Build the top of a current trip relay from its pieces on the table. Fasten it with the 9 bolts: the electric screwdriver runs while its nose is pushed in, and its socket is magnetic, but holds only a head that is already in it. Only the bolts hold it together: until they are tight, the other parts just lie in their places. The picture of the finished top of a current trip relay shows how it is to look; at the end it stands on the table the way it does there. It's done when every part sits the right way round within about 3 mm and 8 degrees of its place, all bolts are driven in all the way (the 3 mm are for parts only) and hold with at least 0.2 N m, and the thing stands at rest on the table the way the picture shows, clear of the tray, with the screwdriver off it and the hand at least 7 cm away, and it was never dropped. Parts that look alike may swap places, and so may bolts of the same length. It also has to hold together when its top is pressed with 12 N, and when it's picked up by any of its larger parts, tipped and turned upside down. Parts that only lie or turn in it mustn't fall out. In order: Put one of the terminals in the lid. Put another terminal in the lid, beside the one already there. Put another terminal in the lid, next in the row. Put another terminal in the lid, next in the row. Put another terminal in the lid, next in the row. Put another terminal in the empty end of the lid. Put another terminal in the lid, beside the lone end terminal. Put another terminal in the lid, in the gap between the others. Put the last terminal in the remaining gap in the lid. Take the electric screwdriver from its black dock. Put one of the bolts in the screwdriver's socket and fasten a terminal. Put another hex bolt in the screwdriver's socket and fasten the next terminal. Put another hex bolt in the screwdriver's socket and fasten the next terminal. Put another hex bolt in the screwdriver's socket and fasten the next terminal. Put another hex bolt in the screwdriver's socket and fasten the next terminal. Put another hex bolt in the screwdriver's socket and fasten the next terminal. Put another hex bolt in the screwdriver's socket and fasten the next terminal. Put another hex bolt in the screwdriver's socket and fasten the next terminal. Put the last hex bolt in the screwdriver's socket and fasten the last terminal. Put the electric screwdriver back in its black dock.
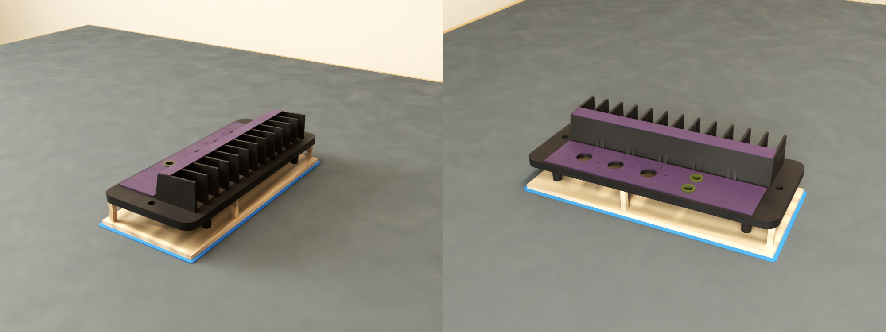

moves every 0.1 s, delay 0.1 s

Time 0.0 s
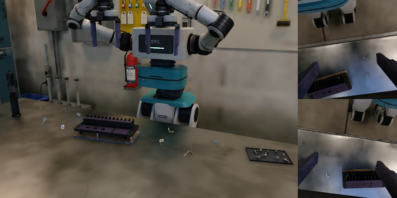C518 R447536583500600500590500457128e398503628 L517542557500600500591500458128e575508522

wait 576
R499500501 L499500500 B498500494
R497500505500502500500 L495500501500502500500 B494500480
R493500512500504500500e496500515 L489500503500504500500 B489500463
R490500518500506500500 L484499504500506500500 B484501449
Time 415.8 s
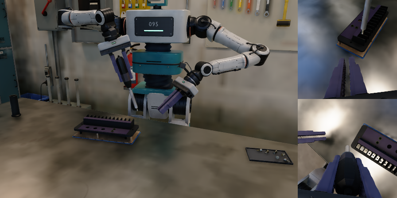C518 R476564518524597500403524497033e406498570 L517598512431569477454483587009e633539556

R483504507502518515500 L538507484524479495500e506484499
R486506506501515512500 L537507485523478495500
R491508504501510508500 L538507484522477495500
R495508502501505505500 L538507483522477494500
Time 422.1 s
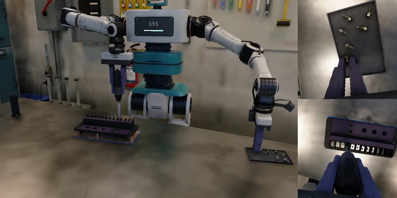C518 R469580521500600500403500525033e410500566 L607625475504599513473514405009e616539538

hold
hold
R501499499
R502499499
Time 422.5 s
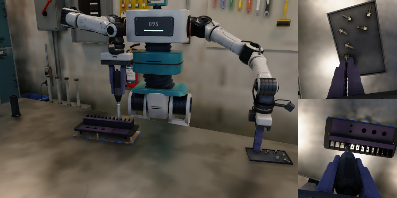C518 R468580521500600500403500525033e410500566 L607625475504599513473514405004e616539538

R502499500
R502499502
R501499503
R499499502
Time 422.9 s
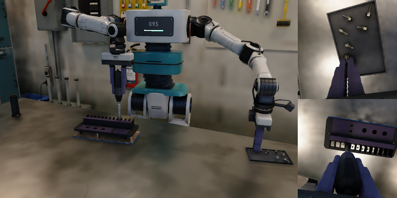C518 R469580521500600500403500525033e410500566 L607625475504599513473514405004e616539538

R497499501
R497499499
R498500498
R501500497
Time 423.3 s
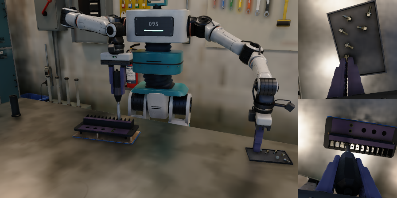C518 R468580521501600500403501525033e409500567 L607625475504599513473514405004e616539538

R503500498
R503500500
R501499502
R500499502
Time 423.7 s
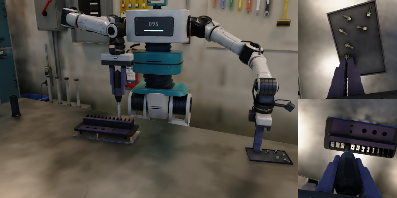C518 R469580521500600500403500525033e410500566 L607625475504599513473514405004e616539538

R499500501
hold
hold
hold
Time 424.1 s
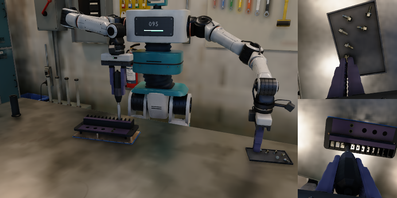C518 R469581521500600500403500525033e409500566 L607625475504599513473514405004e616539538

hold
hold
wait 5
R500499500 L500499500
R499500499 L501496500
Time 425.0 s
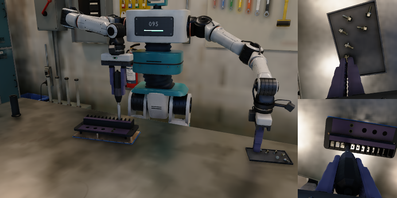C518 R469581521500600500403500525033e409500566 L607625475504599513473514405004e616539538

R499502499 L499492500
R500503500 L495487501499503502500
R500503501 L489485503498508504500
R500502501 L479487507497515507500
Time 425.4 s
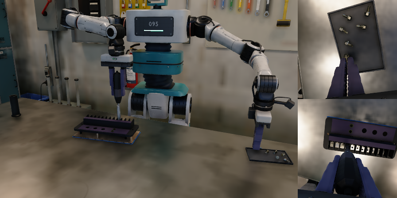C518 R468582521501600500403500525033e409501566 L605620476502599512470512406004e619537540

R500503501 L471489509496520509500
L465492511495524511500
R500503501 L461493512494527512500
R500503501 L459494513492528511500
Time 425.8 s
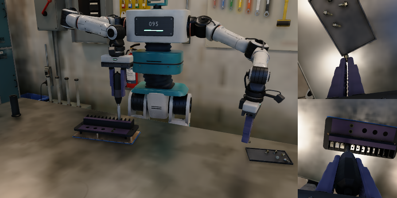C518 R468582521500600499403500525033e409501566 L592616480491599506439499420004e626536545

L458494513491528511500
L459495512490527511500
R500503501 L459495512489527510500
L460494512487527509500
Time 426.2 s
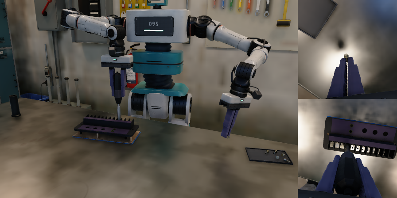C518 R468583521500600499403500525033e409501566 L573613486476597498414478455004e630536550

L460493512486526508500e506497506
R499503501 L461493511486526508500
L460492511485526508500
R500503501 L461492512483525507500
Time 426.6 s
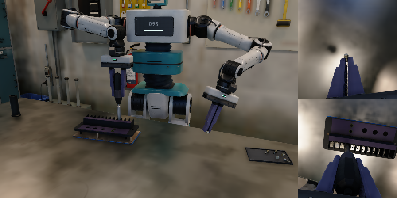C518 R468583521500600499403501525033e409502567 L555610491462592490408462500004e631536552

R500503501 L461492511482524506500
R500503501 L461493511482524505500
L461493512481523505500
R500503501 L461492513479523505500
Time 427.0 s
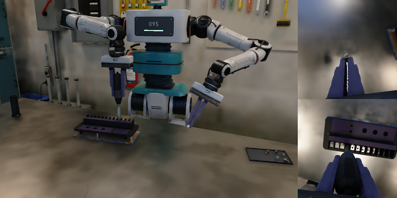C518 R468583521500600499403500525033e409502566 L538607496449584482419461544004e631538553

R500504501 L461492513478522504500
L460492513478521503500
L460492514477520502500
R500503502 L461491513476519502500
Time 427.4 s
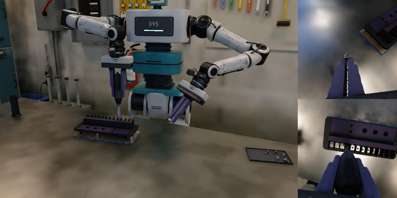C518 R468583521500600499403500525033e409502566 L520603502438574474442479579004e628544552

L463490512477518502500e489513496
R500503501 L466491511478516501500
L471492509481513501500
R500503501 L479495507487509500500
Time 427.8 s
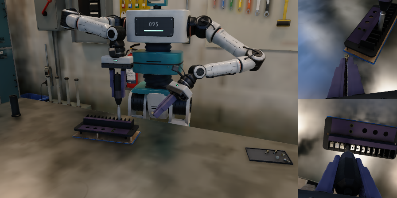C518 R468584521500600499403500525033e409502566 L504599507429562468466509594004e623550551

L488498504492505500500
L495500501
R500504501
hold
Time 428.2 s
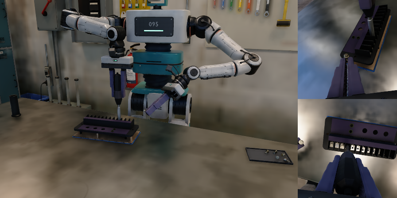C518 R468584521500600499403500525033e409502566 L499598509426558466472519594004e621552551

hold
L500500500
hold
hold
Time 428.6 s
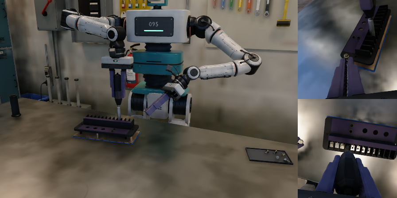C518 R468584521500600499403500524033e409502566 L499598509426559466472519594004e621552551

L500500500
hold
hold
hold
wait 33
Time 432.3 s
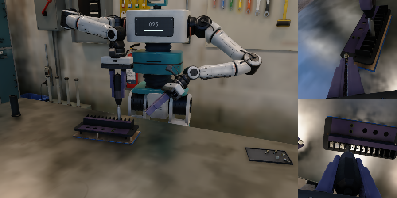C518 R468584521500600499403500525033e409502566 L499598509426559466472519594004e621552551

hold
hold
hold
hold
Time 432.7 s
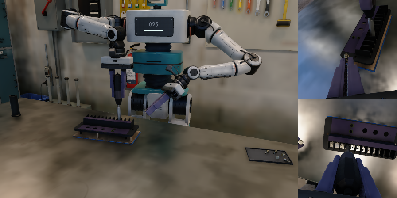C518 R468584521500600499403500525033e409502566 L499598509426559466472519594004e621552551

R499502501
R499500501
R500497501
R500492500
R500484500e501489501
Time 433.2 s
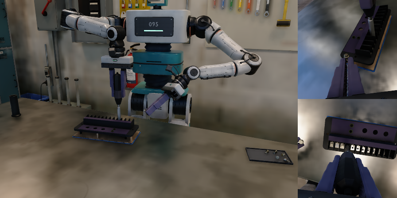C518 R468583521500600499403501525033e409502567 L499598509426559466472519594004e621552551

R501475500
R502473499500502499500
R502472497500504498500
R505472495500508494500
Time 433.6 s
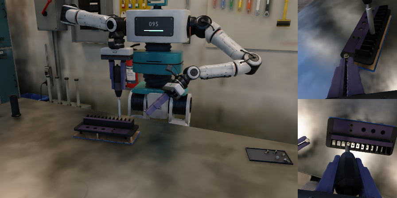C518 R469571521502600500404502528033e409496568 L499598509426559466472519594004e621552551

R509474494500513490500
R512476490501517486500
R515477487503520483500
R517479486504521483500
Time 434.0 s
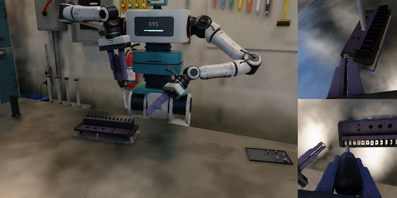C518 R474561516523597499417520552033e406496570 L499598509426559466472519594004e621552551

R516482487504520484500
R514487490504516487500
R512495493503511491500
R509502497501506495500
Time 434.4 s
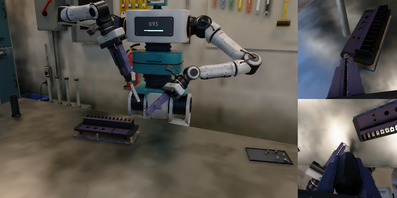C518 R481555512541591497437530571033e405499571 L499598509426559466472519594004e621552551

R506505499
R503504500500500499500
hold
hold
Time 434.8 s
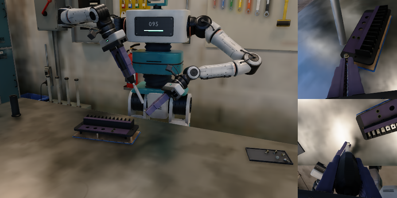C518 R482557511543590497439532573033e404500571 L499598509426559466472519594004e621552551

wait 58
R500500501
R500503500499501500500
R500506500498501500500
R501508501498501500500
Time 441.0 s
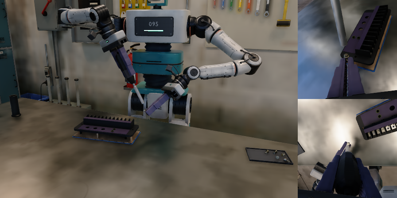C518 R482559511543590496440532573033e404501571 L499598509426559466472519594004e621552551

R501509501498501500500
R501508501
R501506500
R502504500 L500499500
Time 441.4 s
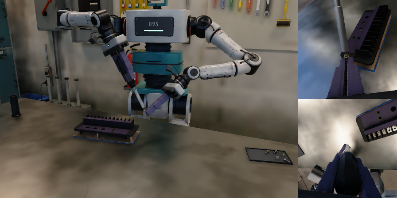C518 R483563512543590493440534573033e403502572 L499598509426559466472519594004e621552551

R502502500
R501501500
R501500500
hold
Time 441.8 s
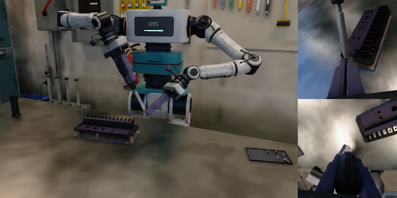C518 R484564512543590493440534573033e403503571 L499598509426559466472519594004e621552551

hold
R500499501
R500500501
R499501501
R499501500
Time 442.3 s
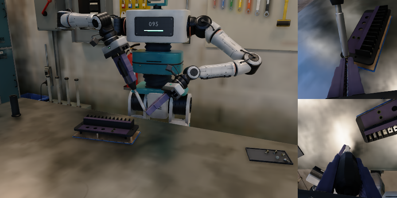C518 R484564512543590493440534573033e403503571 L499598509426559466472519594004e621552551

R499501499
R501500498
R502499499
hold
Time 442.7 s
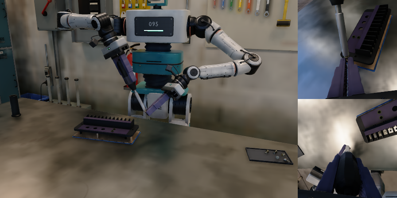C518 R484565511543590494440534573033e404503571 L499599509427559466472519594004e621552551

R501499501
R501500502
R500501501
hold
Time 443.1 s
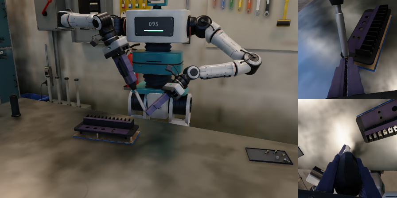C518 R484565512542590493440534573033e404503571 L499598509427559466472519594004e621552551

hold
R501501500497495501500
R501501500491482501500
R500501500487471502500
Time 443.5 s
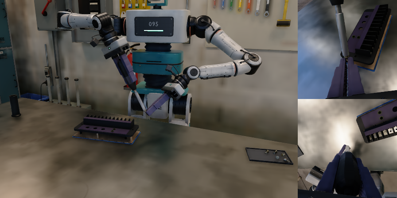C518 R484565512543590493435536567033e403504571 L499599509427559466472519594004e621552551

R500501501485468502500e500503500
R500500501484468502500
R500499501484468502500
R499500500485467502500
